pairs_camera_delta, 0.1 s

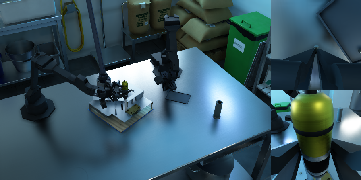R -52 1 1717, 87 -1 49, 41 57 -71, 34. L 190 0 2033, -26 64 72, 43 75 -51, 3. Camera 1308, -1 -78 -63

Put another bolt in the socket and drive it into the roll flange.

R: position x=+0 y=+0 z=+0 grip=-5 | L: position x=-18 y=-7 z=+5 rotation rx=+6.3 ry=-12.4 rz=-5.6 grip=-3
